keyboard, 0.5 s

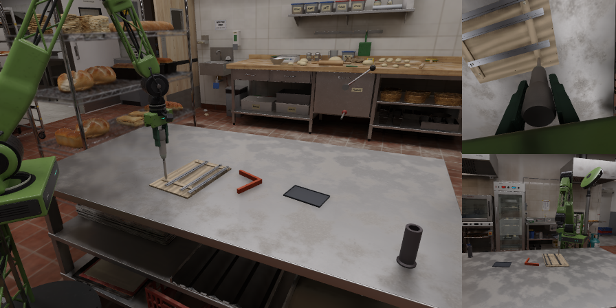R -292 429 1171, 0 100 0, -55 0 -84, 34. Base. Camera 601, -1 38 93, 100 3 0

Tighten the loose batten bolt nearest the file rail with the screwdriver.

> a1 f1 w1 x25
